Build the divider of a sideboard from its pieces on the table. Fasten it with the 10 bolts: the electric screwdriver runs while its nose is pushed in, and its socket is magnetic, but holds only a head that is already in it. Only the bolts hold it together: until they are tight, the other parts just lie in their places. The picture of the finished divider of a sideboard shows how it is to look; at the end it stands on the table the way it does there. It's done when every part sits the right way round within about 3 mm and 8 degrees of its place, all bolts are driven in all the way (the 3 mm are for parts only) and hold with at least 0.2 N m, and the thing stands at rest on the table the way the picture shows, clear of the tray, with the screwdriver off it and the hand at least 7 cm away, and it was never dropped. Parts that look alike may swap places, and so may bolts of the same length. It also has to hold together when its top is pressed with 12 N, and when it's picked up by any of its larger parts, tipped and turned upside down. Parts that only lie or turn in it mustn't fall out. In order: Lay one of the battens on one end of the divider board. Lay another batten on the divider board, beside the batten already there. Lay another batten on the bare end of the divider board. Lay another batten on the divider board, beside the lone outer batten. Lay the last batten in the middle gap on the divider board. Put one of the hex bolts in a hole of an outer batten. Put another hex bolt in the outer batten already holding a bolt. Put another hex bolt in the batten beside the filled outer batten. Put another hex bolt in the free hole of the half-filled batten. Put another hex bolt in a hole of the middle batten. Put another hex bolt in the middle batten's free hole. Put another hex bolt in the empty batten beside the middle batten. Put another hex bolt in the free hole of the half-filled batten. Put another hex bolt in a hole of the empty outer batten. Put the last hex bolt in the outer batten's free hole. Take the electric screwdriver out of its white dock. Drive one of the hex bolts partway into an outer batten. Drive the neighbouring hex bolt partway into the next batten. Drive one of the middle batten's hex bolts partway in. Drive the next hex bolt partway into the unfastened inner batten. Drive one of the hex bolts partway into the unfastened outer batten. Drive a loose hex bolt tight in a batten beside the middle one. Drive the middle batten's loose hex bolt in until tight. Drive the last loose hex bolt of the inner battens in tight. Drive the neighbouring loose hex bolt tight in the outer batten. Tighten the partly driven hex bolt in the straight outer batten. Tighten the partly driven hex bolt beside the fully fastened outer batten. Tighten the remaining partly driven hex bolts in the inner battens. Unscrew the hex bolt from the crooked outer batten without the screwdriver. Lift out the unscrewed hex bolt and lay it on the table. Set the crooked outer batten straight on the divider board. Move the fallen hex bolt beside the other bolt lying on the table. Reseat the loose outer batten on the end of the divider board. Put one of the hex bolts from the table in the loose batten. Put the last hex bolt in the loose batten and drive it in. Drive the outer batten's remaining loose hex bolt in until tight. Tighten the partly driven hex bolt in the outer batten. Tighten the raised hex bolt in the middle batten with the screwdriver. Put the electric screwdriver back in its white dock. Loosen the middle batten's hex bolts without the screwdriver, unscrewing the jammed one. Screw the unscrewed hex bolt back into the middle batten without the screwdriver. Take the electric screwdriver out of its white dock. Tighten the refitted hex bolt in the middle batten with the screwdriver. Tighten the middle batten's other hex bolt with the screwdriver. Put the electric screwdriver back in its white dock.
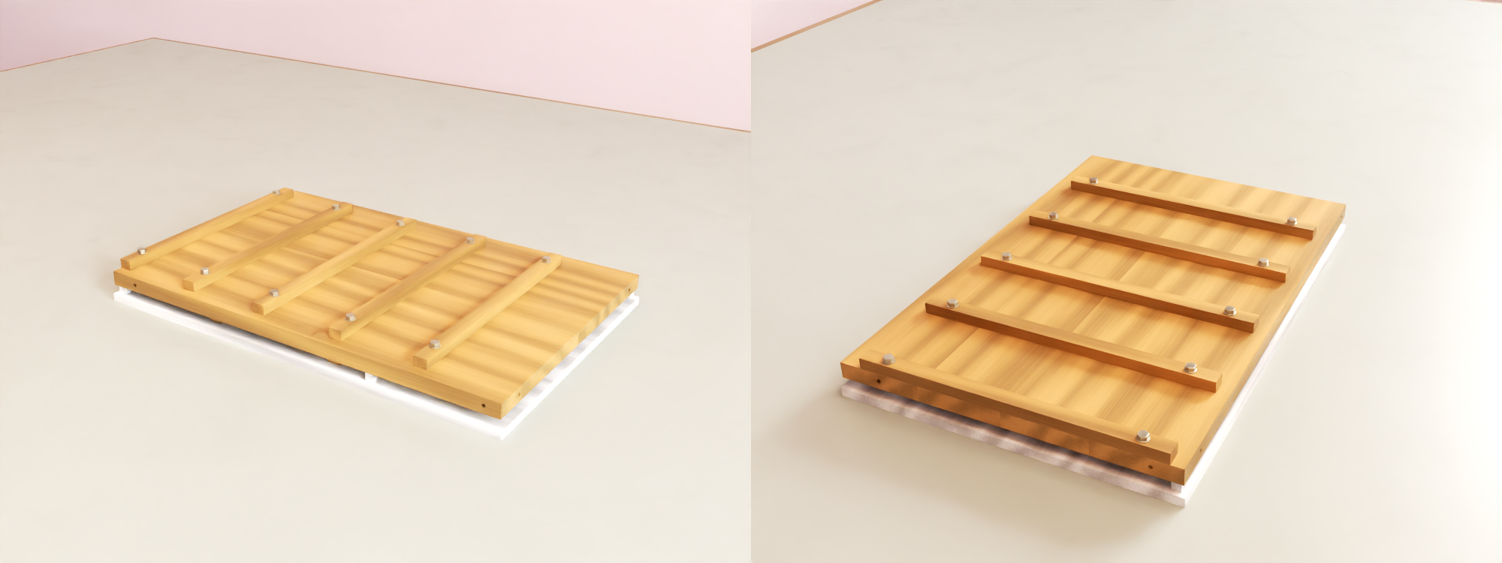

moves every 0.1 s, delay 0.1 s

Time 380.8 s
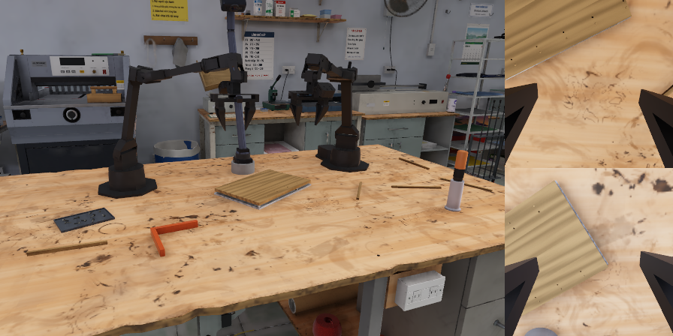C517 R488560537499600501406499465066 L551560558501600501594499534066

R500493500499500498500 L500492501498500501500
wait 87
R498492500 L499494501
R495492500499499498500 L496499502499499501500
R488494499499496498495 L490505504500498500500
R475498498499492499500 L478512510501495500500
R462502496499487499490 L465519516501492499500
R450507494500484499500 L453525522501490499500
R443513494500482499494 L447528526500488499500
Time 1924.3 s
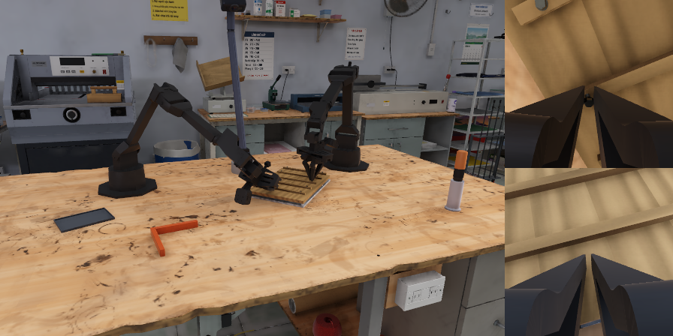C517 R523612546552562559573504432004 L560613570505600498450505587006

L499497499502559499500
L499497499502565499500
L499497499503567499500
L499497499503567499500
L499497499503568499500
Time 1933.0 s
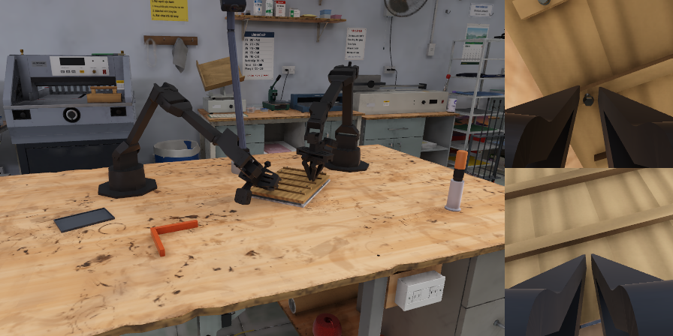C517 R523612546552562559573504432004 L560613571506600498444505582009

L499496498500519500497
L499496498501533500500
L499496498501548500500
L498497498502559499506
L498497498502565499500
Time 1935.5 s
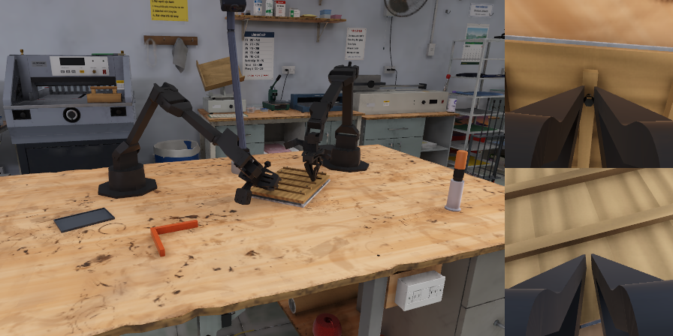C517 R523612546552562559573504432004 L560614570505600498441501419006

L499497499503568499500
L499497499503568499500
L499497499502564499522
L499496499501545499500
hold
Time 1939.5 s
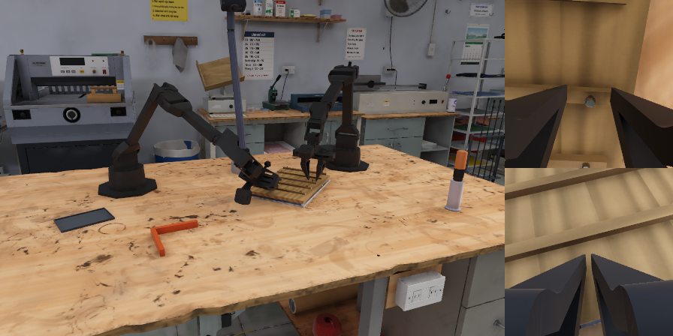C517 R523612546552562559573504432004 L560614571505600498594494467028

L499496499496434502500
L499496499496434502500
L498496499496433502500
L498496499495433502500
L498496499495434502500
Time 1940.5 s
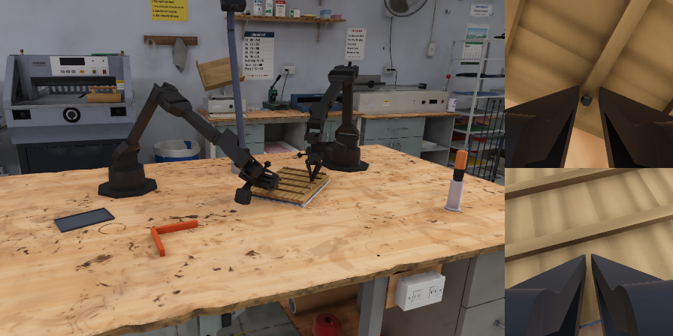C517 R523612546552562559573504432004 L560614571506600498502502600012

L499496497496452502500
hold
hold
hold
hold
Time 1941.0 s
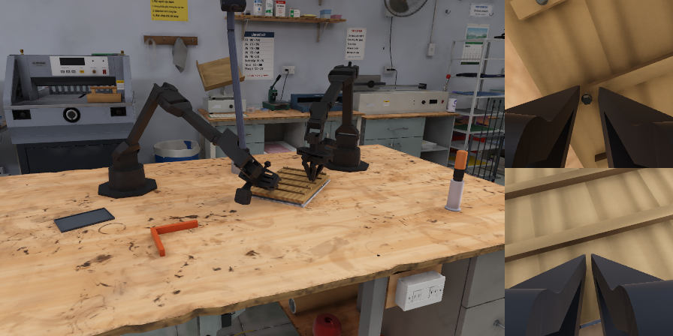C517 R523612546552562559573504432004 L560614571505600498444504583012

hold
hold
hold
hold
hold
hold
hold
hold
hold
hold
L498496496
L497496495
hold
L497495494
hold
hold
L498494496
L498493497498500501500
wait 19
L498493497498500501495
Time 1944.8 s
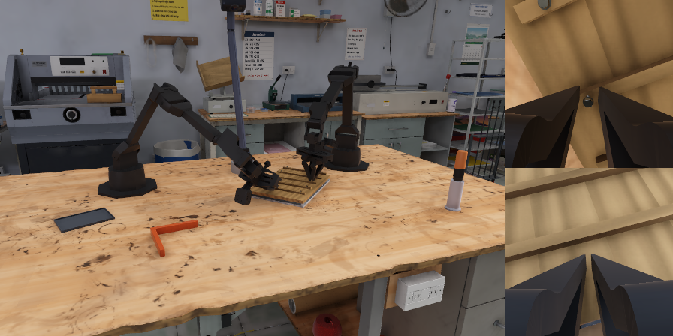C517 R523612546552562559573504432004 L560613570505600498444505583012

L498493497498502501500
L498493497498506501500
L497493497499517501497
L497493497499530500500
L497493497500546500500
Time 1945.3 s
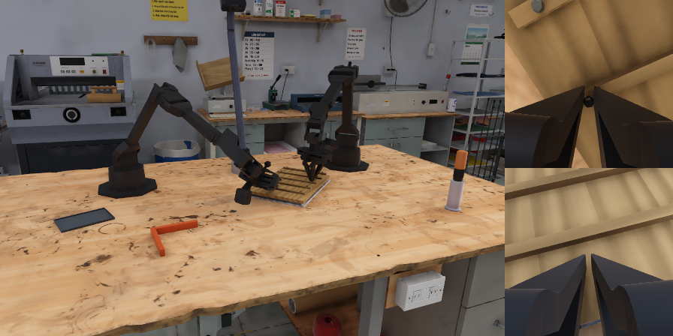C517 R523612546552562559573504432004 L560613570505600498454504589006

L497494497501558500500
L498494497501565500500
L498494497501567500500
L498494497501567500500
L498494496501568499506
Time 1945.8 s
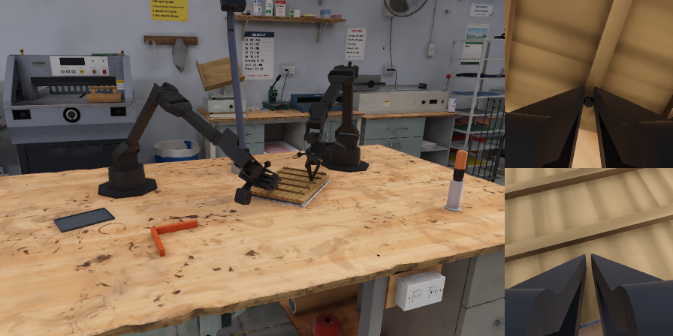C517 R523612546552562559573504432004 L560614571505600498538500592006

L498494496501568499500
L498494496501568500500
L497494496501568500500
L497493495501568500500
L497493495501568500500
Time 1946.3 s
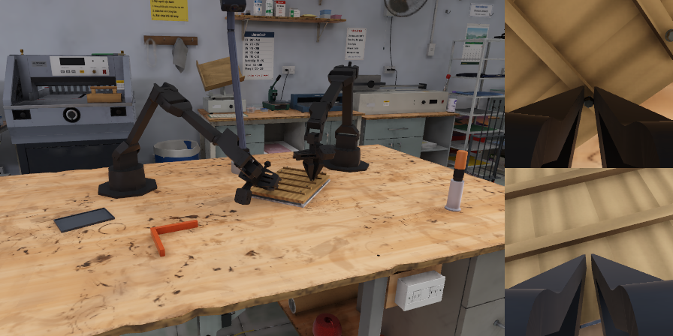C517 R523612546552562559573504432004 L560614571506600498598495517006

L497493495501568500500
L497493495501568500500
L496494496501569500500
L496494496501568500500
L496494496501568500500
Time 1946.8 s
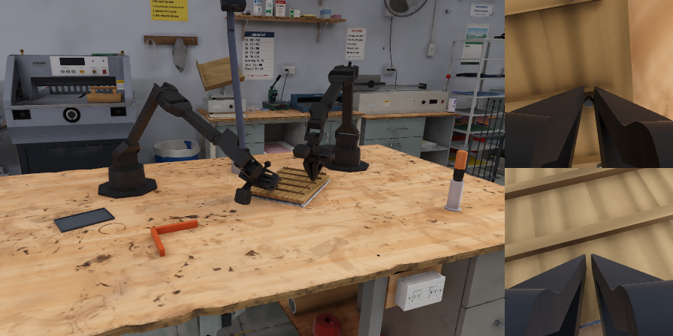C517 R523612546552562559573504432004 L560614571506600499566495425006

L496494496501568500500
L496494496501568500500
L496494496501568500500
L495494496501568500500
L495494497501568500500
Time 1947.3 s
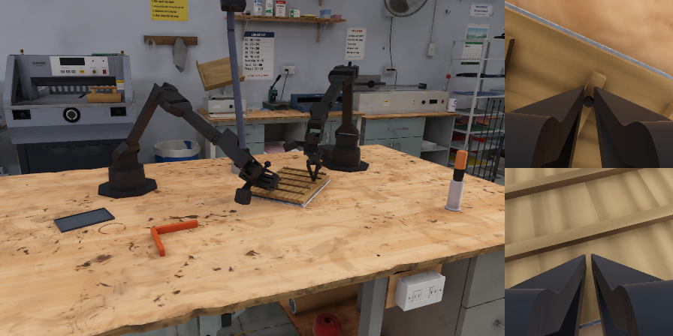C517 R523612546552562559573504432004 L560614570506600498471500404006

L496494497501568500500
L496494497501569500500
L496494497501569500500
L496494497501568500500
L496494497501566500522
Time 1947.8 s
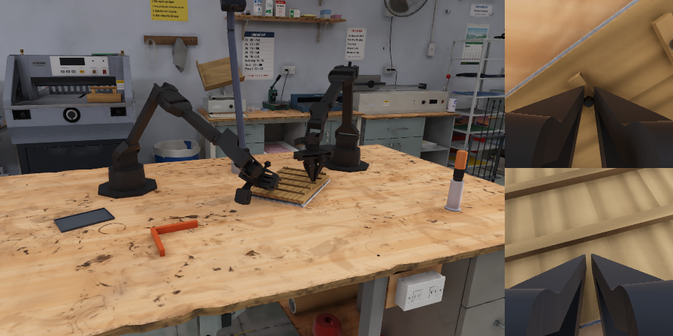C517 R523612546552562559573504432004 L560614570505600498404505474006

L496493497501550500500
hold
L496493498499510501500
hold
L496493497
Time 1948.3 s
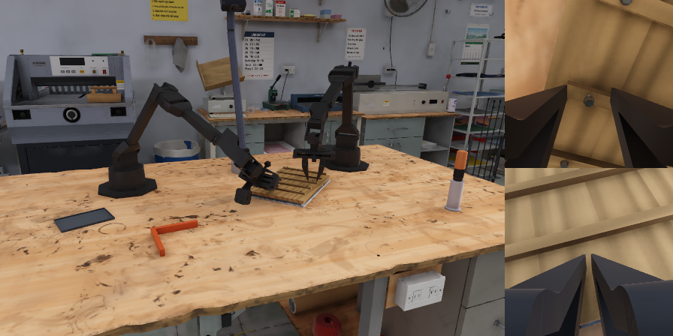C517 R523612546552562559573504432004 L560614570505600498404506527028

hold
hold
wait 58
L497494497498495501500
L497494497497476502500
L497494498496454503500
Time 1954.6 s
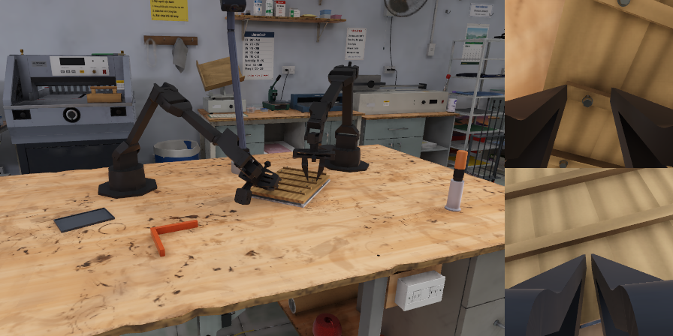C517 R523612546552562559573504432004 L560613570505600498402506520028

L497494498495439503500
L497494498495434503500
L498494498495434503500
L498494498495434503500
L498494498495434503500
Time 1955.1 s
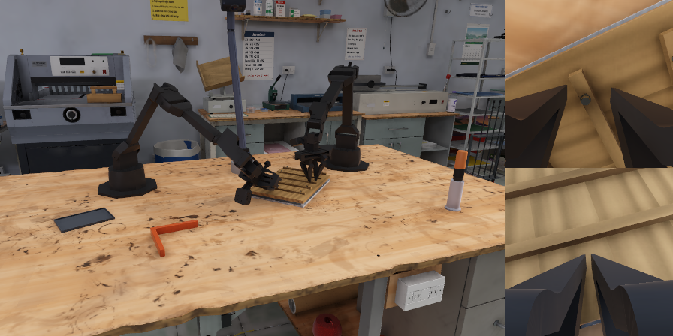C517 R523612546552562559573504432004 L560613570505600498420503440028

L498494498495433503500
L498494498495433503500
L498494498495433503500
L498494498495433503500
L498494498495434503500
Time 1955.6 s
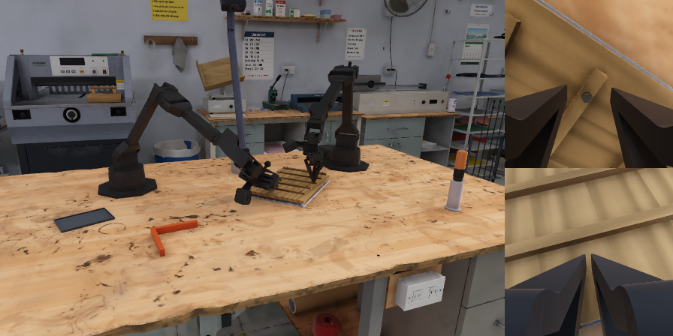C517 R523612546552562559573504432004 L560613570505600498507497400028

L498494498495433503500
L498494498495433503500
L498494498495434503500
L498494498495434503500
L498494498495434503500
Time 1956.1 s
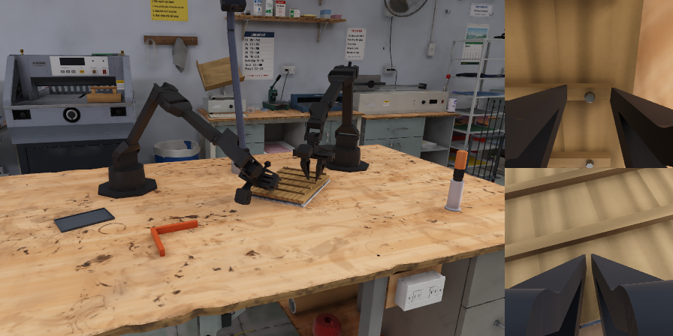C517 R523612546552562559573504432004 L560613570505600498588494452028

L498494498495433503500
L498494498495434503500
L498494498495434503500
L498494498495434503500
L498494498495433503500
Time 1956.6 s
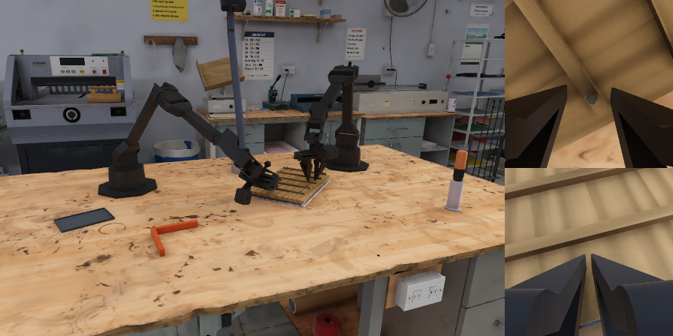C517 R523612546552562559573504432004 L560613570505600498588496548028

L498494498495433503500
L498493498495433503484
L498493498495434503500
L498493498495433503500
L498493498495433503500
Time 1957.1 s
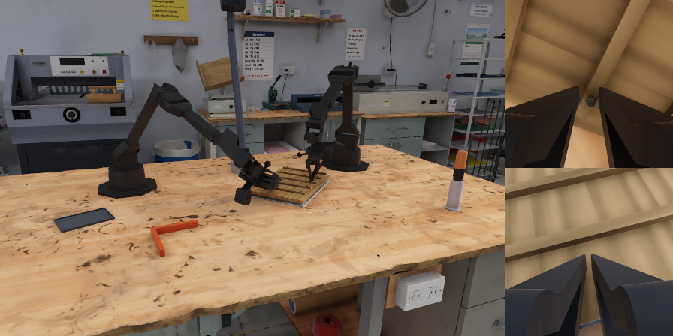C517 R523612546552562559573504432004 L560613570505600498497503600012

L498494498496438503500
L498494498496458502500
L498494498497479502500
hold
hold
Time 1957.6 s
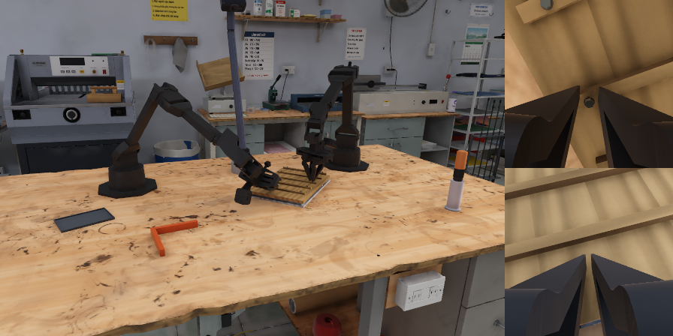C517 R523612546552562559573504432004 L560613570505600498443505582012

hold
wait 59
L498493498499500501495
L498493498499502501500
L498493498499506501500
L498493497499518501497
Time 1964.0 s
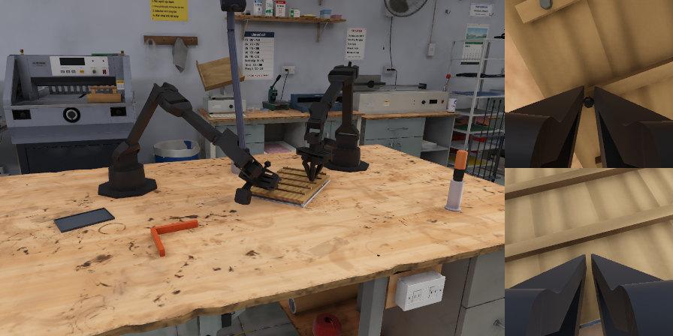C517 R523612546552562559573504432004 L560613570505600498444505583006

L498493497500531500500
L498493497501547500500
L498494497501558499500
L498494497501565499500
L498494497501567499500
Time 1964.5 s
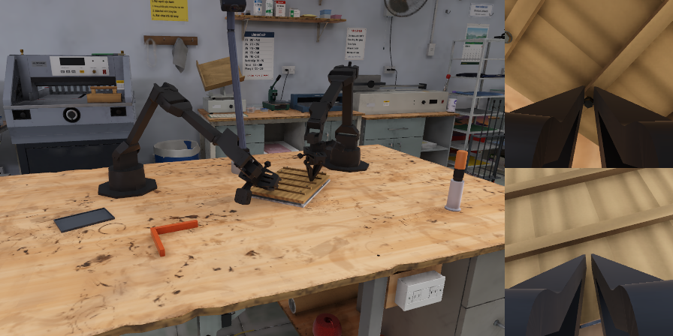C517 R523612546552562559573504432004 L560613570505600498499502600006

L498494497501568499500
L498494497501568499500
L498494496501568499500
L498494496501568500500
L498494496501568500500
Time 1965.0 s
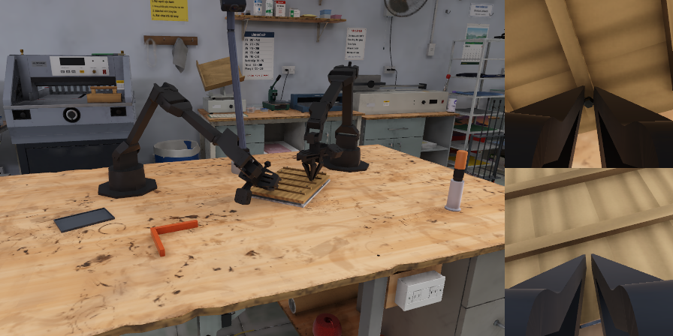C517 R523612546552562559573504432004 L560614571506600498584496554006

L497494495501568500500
L497494495501568500500
L497494495501568500500
L496494495501569500500
L496494495501568500500
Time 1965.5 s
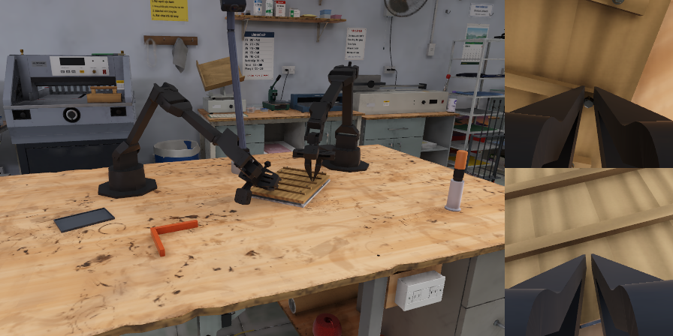C517 R523612546552562559573504432004 L560614571506600499590494457006

L496494496501568500500
L495494496501568500500
L495494496501569500500
L495494496501569500500
L495494496501568500500
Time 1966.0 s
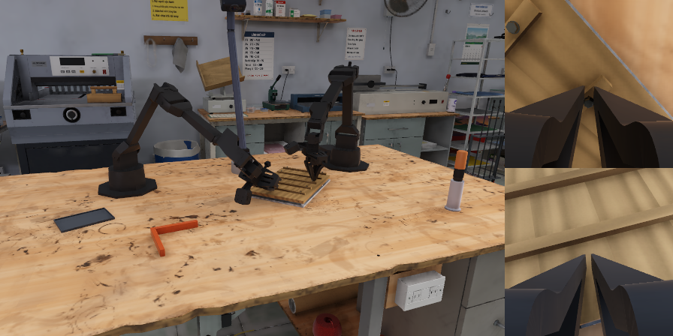C517 R523612546552562559573504432004 L560614571506600498511498401006

L495494497501568500500
L495494497501569500500
L495494497501569500500
L495494497502568500500
L495494498502568500500
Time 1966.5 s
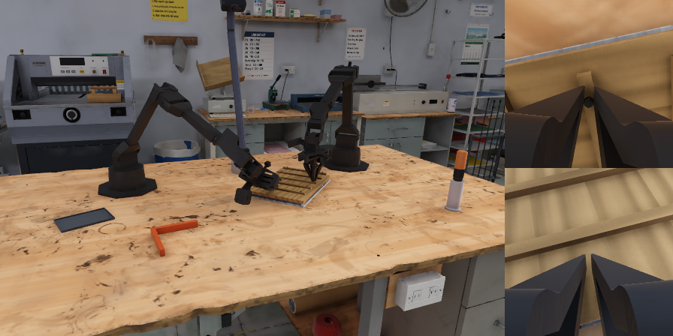C517 R523612546552562559573504432004 L560614570506600498422503438006

L495494498502568500500
L495494498502566500522
L496494498501548500500
hold
hold
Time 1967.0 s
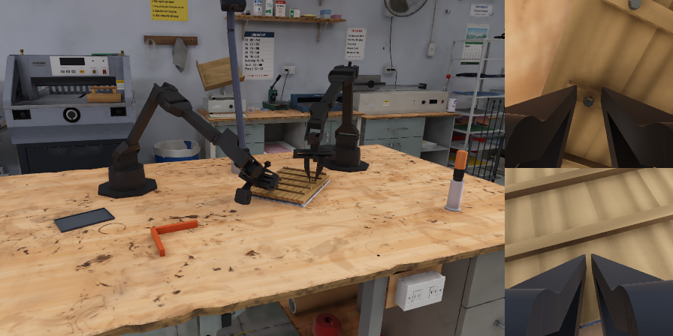C517 R523612546552562559573504432004 L560614570505600498403506522020

hold
L497494498498501501500
hold
hold
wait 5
L497494497498496501500
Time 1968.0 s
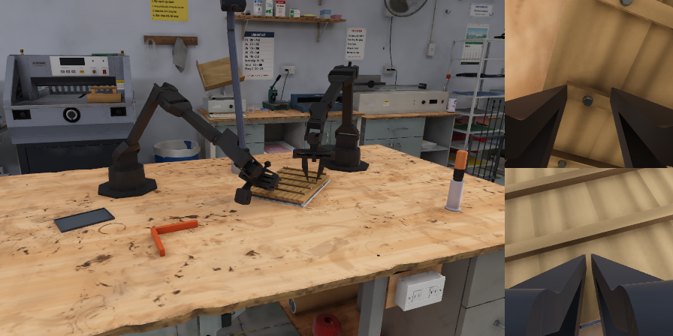C517 R523612546552562559573504432004 L560614570505600498403506525028

L497494497497477502500
L497494497496455503500
L497494497496440503500
L497494497495435503500
L497494497495433503500
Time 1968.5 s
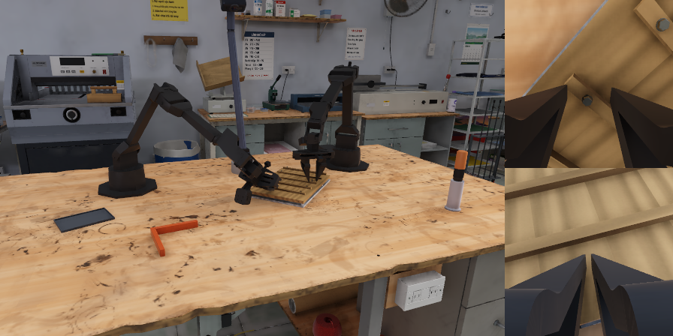C517 R523612546552562559573504432004 L560614570505600498406504465028

L497494497495433503500
L497494497495434503500
L498494497495434503500
L498494497495433503500
L498494497495434503500
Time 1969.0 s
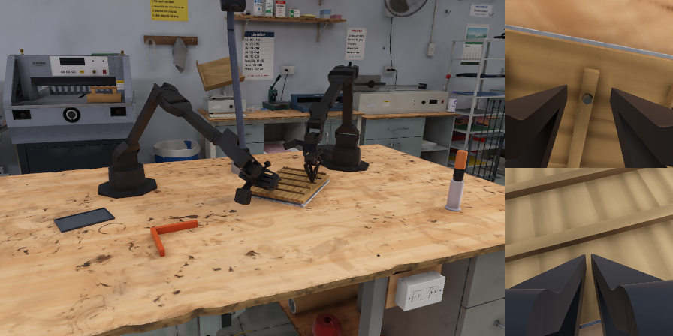C517 R523612546552562559573504432004 L560614570505600498469499405028

L498494497495434503500
L498494497495434503500
L498493497495433503500
L497493497495433503500
L497493497495434503500
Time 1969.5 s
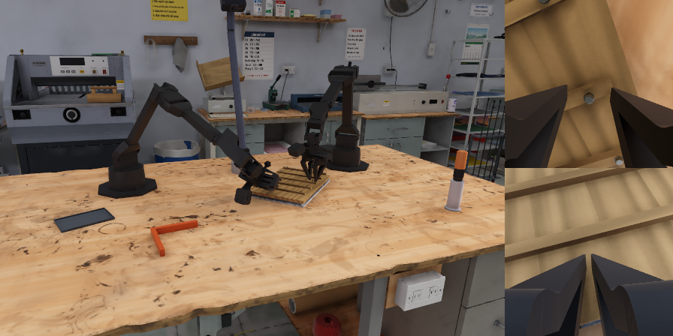C517 R523612546552562559573504432004 L560614570505600498563495422028

L497493497495434503500
L497493497495434503500
L498493497495434503500
L497493497495433503500
L497493497495433503500
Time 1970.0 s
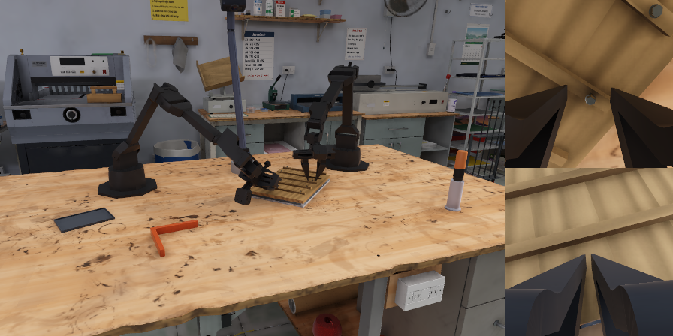C517 R523612546552562559573504432004 L560614570505600498599495510028

L497493497495433503500
L497493497495434503500
L497493497495434503500
L497493497495434503484
L497493497495434503500
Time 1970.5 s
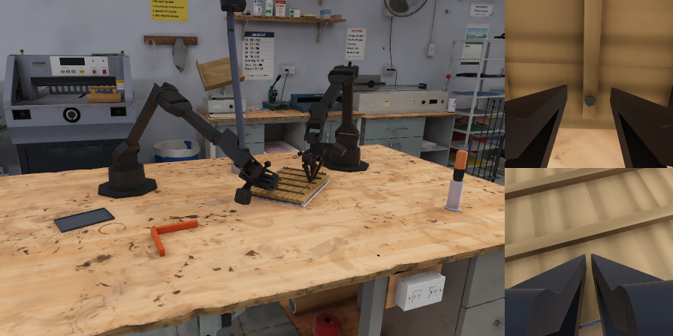C517 R523612546552562559573504432004 L560614570505600498545500589028

L497493497495434503500
L497493497495434503500
L497493497495439503500
L497493497496458503500
L497494497497479502500
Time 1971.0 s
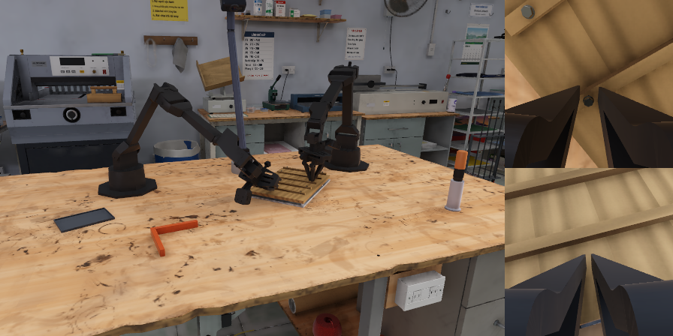C517 R523612546552562559573504432004 L560614570505600498453505588012

hold
hold
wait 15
L498494497498500501495
L498494497498502501500
L498494497499506501500
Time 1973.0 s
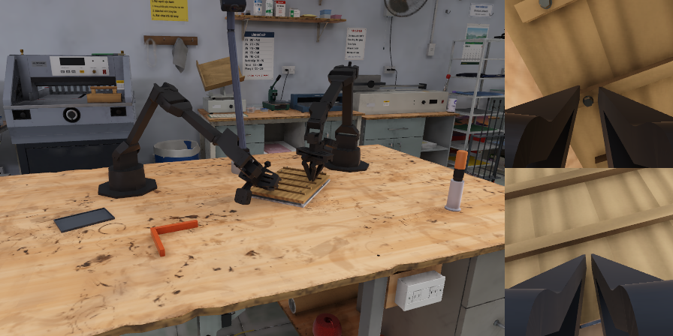C517 R523612546552562559573504432004 L560614570505600498444505582007

L498494497499517501497
L498494497500530500500
L498494497501545500500
L498494497501557500500
L498494497501565499506
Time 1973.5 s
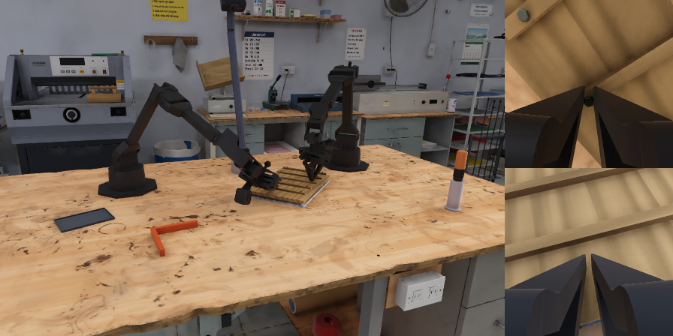C517 R523612546552562559573504432004 L560614570505600498471504596006

L498494497501567499500
L498494497501568499500
L498494497501568499500
L498494496501568499500
L498494496501569500500
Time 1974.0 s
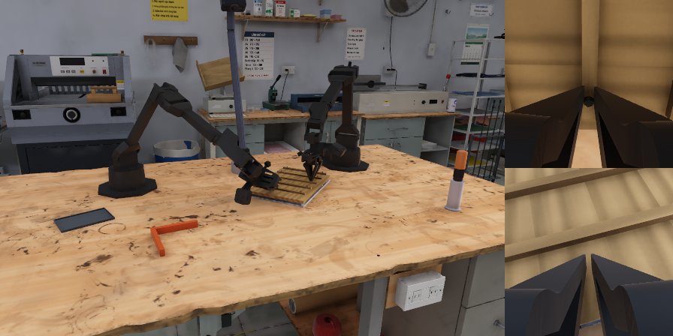C517 R523612546552562559573504432004 L560614571506600498563498578006

L497494496501569500500
L497494496501568500500
L497494496501567500500
L497494496501568500500
L496494496501568500500
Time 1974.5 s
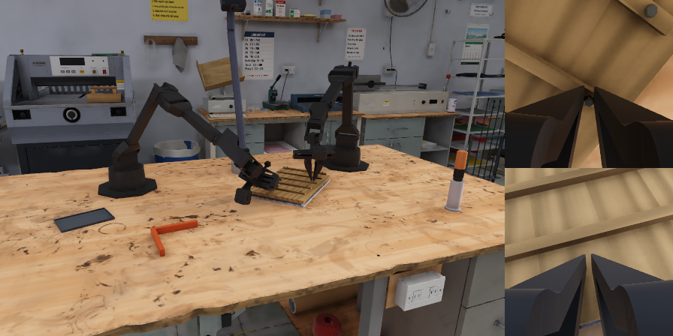C517 R523612546552562559573504432004 L560614571506600498599494487006

L496494496501568500500
L496494496501567500500
L496494496501568500500
L496494496501567500500
L496494496501568500500
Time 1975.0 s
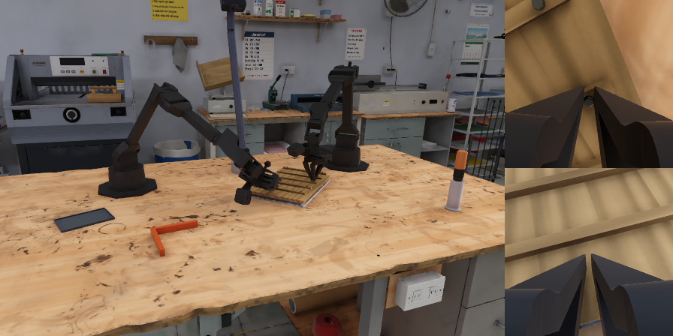C517 R523612546552562559573504432004 L560614571505600498541496409006

L496494496501568500500
L496494496501568500500
L496494496501568500500
L496494496501568500500
L496494497501568500500
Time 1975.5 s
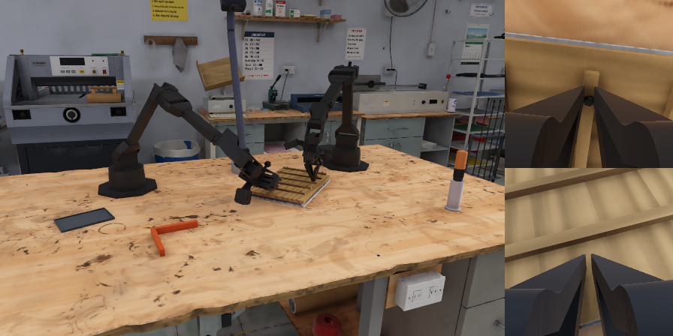C517 R523612546552562559573504432004 L560614570505600498445501417006

L496494497501568499500
L496494497501568499500
L496493497501567499522
L496493497501550500500
L497493497500528501500
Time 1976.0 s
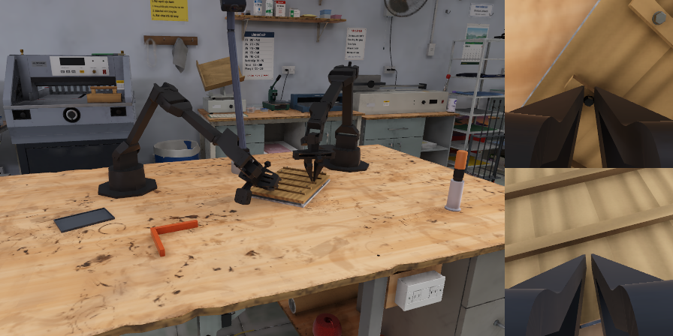C517 R523612546552562559573504432004 L560614570505600498400506502011

hold
L497493496
hold
L498493496498500501500
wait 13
L498493496498490501500
L498493496497469502500
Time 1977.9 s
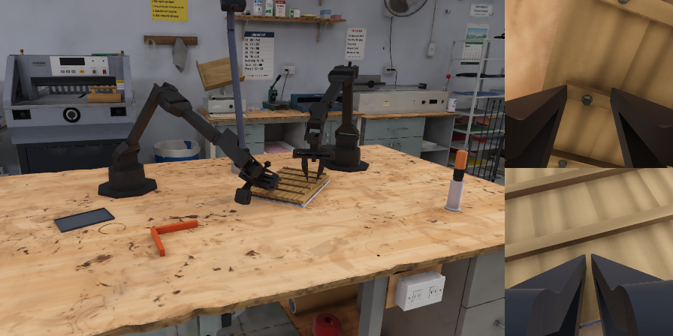C517 R523612546552562559573504432004 L560614571505600498404506527028

L498493496496449503500
L497494496495437503500
L497494496495433503500
L497494496495432503500
L497494496495433503500
